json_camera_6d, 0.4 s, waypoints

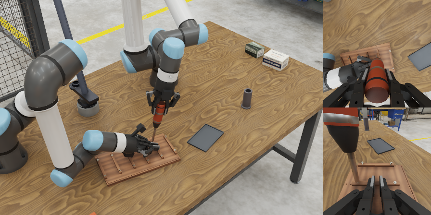R -34 159 1554, 80 14 58, 42 56 -71, 10. L -7 7 1501, -18 80 57, 97 4 26, 37. Camera 1140, -2 -78 -63
{"right": {"position": [-0.034, 0.159, 1.554], "rotation": [0.426, -0.815, -0.393, 0.417, 0.563, -0.714], "gripper": 0.010}, "left": {"position": [-0.007, 0.007, 1.501], "rotation": [-0.184, -0.598, 0.780, 0.966, 0.038, 0.257], "gripper": 0.037}}

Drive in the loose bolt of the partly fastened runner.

{"right": {"position": [-0.034, 0.162, 1.557], "rotation": [0.437, -0.810, -0.391, 0.416, 0.567, -0.711], "gripper": 0.011}, "left": {"position": [-0.024, 0.009, 1.499], "rotation": [-0.183, -0.595, 0.783, 0.978, -0.032, 0.205], "gripper": 0.000}}
